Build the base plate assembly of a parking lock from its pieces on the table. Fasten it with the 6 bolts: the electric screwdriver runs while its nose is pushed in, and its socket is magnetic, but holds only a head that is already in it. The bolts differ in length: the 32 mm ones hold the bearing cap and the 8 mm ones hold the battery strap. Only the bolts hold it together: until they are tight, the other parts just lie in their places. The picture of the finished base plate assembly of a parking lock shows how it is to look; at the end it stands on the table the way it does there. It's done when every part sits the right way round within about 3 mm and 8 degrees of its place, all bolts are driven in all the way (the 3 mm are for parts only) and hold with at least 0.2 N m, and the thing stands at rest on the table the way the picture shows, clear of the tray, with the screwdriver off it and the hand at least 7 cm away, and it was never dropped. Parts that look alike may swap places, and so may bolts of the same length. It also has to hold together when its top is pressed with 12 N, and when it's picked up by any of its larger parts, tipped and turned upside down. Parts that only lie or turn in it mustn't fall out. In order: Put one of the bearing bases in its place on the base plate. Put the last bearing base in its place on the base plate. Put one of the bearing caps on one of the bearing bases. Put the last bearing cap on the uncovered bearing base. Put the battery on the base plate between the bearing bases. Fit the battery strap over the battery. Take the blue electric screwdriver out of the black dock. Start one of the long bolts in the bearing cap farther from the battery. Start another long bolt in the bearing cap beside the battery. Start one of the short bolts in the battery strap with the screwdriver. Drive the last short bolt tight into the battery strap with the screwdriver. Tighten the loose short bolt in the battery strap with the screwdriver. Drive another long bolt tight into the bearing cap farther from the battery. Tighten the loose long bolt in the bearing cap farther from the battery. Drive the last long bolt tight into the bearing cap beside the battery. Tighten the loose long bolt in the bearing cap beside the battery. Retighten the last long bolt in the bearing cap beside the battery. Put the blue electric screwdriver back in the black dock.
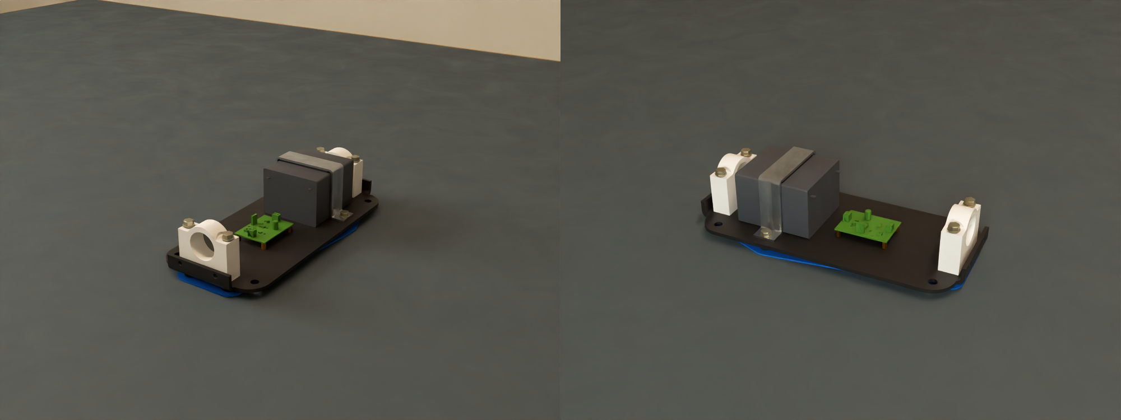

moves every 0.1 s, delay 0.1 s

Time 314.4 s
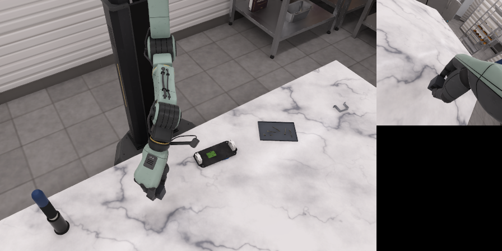C549 R476725381503600506455506411014t520534648i520580650m508555575r486552567e477671491

R506500505499483500500
R506500505500483499500
R506500504500483499500
R507501504500482500500
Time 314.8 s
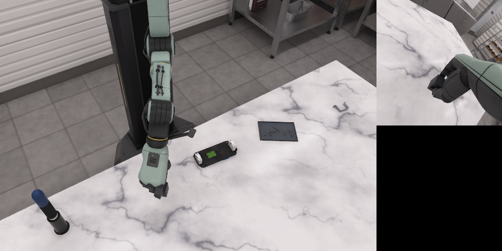C549 R478725382502600506480506402014t520534648i520580650m508555575r486552567e476672495

R507501505500482500500
R506501506500483499500
R506501506500483499500
R507502505500483500500t503526492
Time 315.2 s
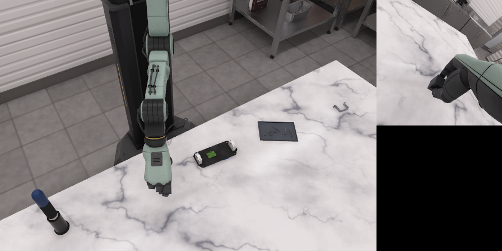C549 R481725385500600506507506400014t520534648i520580650m508555575r486552567e475672497

R507504505500483500500
R507505505500483500500
R506507505500483500500
R505510505501483499500
